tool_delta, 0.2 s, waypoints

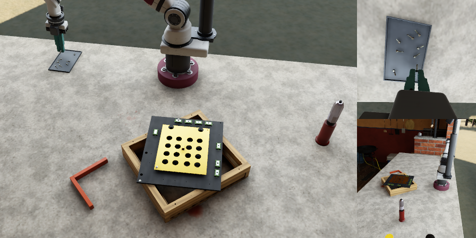R -516 928 1280, -11 99 2, -99 -11 11, 6. Camera 966, 0 73 68, 100 0 0

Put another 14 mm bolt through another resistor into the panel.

R554494492505496490494
